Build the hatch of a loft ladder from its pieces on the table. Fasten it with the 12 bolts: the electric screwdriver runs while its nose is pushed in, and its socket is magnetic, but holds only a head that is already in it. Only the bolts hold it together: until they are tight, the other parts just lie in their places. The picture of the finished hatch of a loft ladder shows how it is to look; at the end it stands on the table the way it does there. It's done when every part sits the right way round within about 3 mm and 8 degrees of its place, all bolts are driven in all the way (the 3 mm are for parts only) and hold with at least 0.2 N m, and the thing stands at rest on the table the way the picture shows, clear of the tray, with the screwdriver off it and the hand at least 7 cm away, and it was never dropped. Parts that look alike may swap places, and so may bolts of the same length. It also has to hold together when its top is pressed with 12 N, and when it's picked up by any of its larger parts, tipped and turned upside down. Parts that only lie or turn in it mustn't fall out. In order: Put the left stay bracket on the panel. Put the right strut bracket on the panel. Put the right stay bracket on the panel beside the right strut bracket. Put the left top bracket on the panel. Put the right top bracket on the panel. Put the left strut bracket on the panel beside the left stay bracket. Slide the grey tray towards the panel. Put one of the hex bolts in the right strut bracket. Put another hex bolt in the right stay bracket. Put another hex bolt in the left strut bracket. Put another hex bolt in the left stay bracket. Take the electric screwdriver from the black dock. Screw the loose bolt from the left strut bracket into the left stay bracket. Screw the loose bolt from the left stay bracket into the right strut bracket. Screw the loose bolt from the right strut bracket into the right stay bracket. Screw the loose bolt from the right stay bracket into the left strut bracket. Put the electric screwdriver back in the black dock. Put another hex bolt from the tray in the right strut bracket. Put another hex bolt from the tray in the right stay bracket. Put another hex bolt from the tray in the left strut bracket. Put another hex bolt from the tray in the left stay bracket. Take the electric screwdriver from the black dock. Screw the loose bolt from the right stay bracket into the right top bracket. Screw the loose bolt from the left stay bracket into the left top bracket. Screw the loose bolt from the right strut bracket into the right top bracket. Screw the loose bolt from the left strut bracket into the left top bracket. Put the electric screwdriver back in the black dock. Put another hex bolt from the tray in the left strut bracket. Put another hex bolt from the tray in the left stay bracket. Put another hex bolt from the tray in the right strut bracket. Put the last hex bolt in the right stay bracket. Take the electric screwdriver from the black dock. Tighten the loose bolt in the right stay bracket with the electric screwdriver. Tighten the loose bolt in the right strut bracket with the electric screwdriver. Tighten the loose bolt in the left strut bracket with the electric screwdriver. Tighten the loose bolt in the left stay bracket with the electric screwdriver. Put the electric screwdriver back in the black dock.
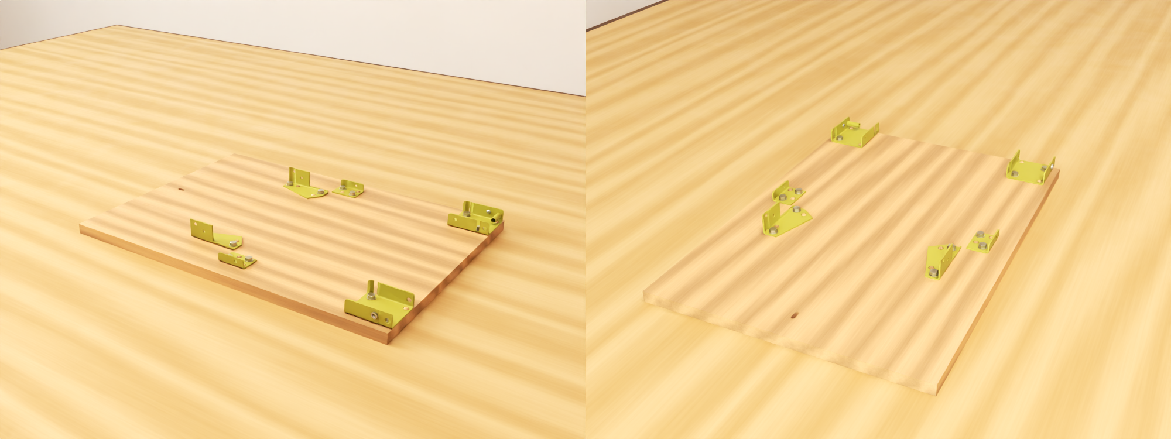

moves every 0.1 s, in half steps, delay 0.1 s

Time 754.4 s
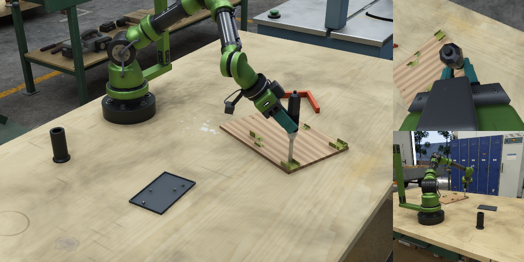C529 R555657539565576503504500400028e505589610

hold
hold
hold
hold
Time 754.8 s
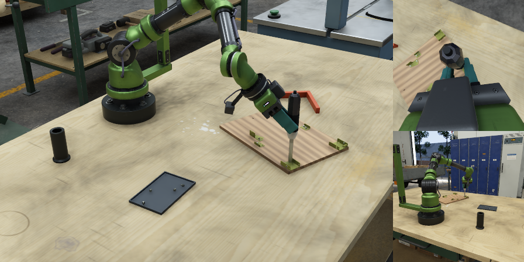C529 R555657539565576503504500400028e505589610

R500500500501500499500
R496502496505500494500
R488502492509500487500
R481504488513500480500e492502459
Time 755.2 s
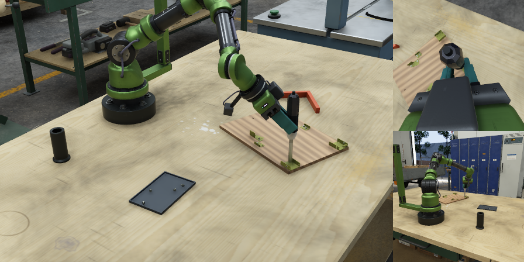C529 R554657538568573505504503400028e504588609

R477506487516500474500
R475510485516500474500
R478510485518500475500
R478510485516500477500
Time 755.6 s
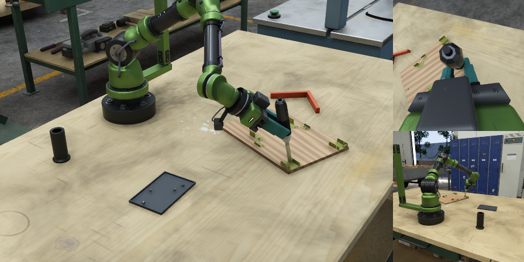C529 R549658535581558513506514401028e501588598

R481510488513500480500
R487506493508502488500
hold
R499498499500500500500
